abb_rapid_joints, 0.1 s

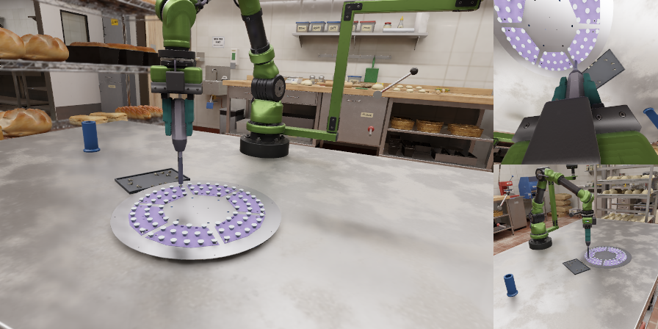R joints 15 25 13 94 -27 73 -50, 436 -39 143, -1 0 -100, 48 -88 -1, 30. Camera 933 319 263, -88 -36 -30, -39 92 5
MoveAbsJ [15.2,25.1,13.2,94.2,-26.6,72.7,-49.5], vmax, fine, tool0;
g_MoveTo 30.4;

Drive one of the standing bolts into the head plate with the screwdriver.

MoveAbsJ [15.2,25.4,13.1,94.5,-26.5,72.2,-49.2], vmax, fine, tool0;
g_MoveTo 0.2;
